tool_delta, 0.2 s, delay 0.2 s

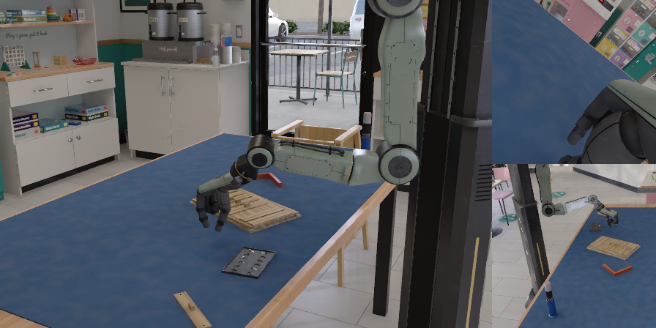R -96 583 1409, -7 100 4, -86 -8 50, 8, tips 19 37 149, 21 76 150, 8 53 90, -13 48 79. Base. Camera 637, 0 28 96, 100 1 0

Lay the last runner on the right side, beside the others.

R594468500500504477501t500500500i499500500m500500500r500500500 B500500500
